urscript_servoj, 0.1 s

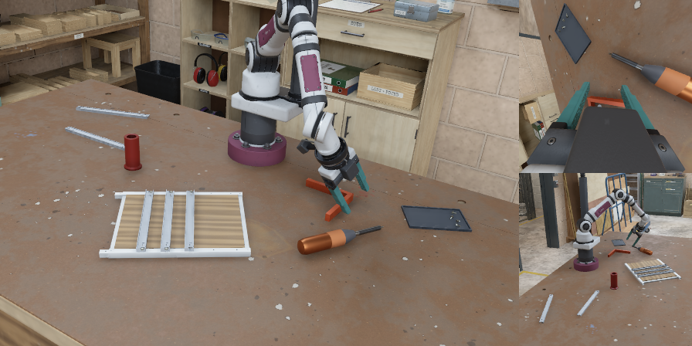R joints -45 49 88 17 72 -71, 199 384 79, -50 24 -83, 80 -23 -55, 60. Camera 1260 738 690, -77 -44 -46, -52 85 6
servoj([-0.7914, 0.8529, 1.5379, 0.2917, 1.2626, -1.2328])
rq_move(65)

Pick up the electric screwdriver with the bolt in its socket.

servoj([-0.7323, 0.8786, 1.5276, 0.2982, 1.3404, -1.0635])
